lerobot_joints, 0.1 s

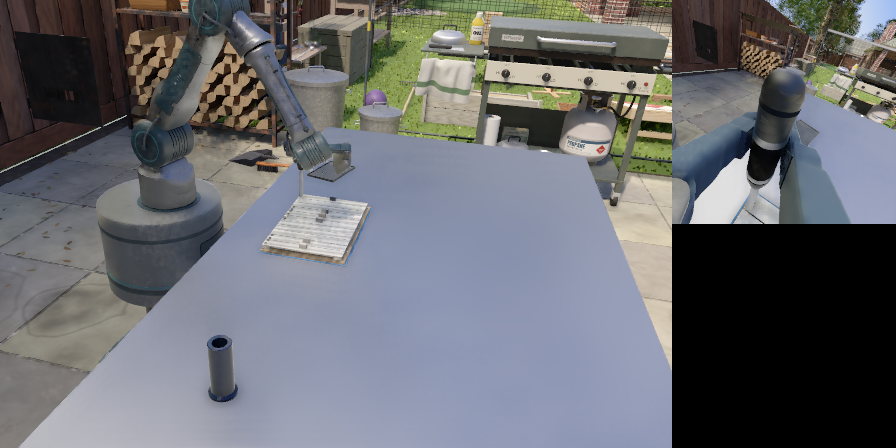R joints 13 26 119 54 94 29, 397 123 168, -33 91 -26, 94 34 -1, 26. Torso joints 6. Base. Camera 831 -1269 668, -21 87 -45, 97 26 4
{"j1.pos": 12.7, "j2.pos": 25.8, "j3.pos": 119.5, "j4.pos": 54.3, "j5.pos": 94.4, "j6.pos": 29.1, "grip.pos": 29, "t1.pos": 6.1, "forward.pos": 0.0, "left.pos": 0.0, "turn_left.pos": 0.0}

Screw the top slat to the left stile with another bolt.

{"j1.pos": 12.7, "j2.pos": 26.1, "j3.pos": 119.6, "j4.pos": 54.3, "j5.pos": 94.2, "j6.pos": 28.8, "grip.pos": 0, "t1.pos": 5.9, "forward.pos": 0.0, "left.pos": 0.0, "turn_left.pos": 0.0}
